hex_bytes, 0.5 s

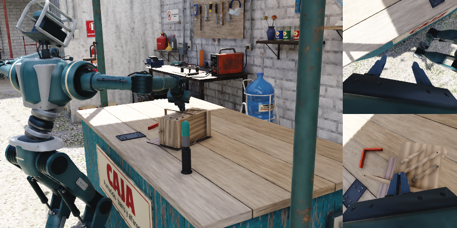R 44 426 1840, 18 78 60, 96 0 -30, 6. L -658 326 2193, 33 94 -9, -26 0 -96, 69. Base. Camera 599, -1 24 97, 100 3 0

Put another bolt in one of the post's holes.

800800800800800800CEC8008008008008008005E5800800800
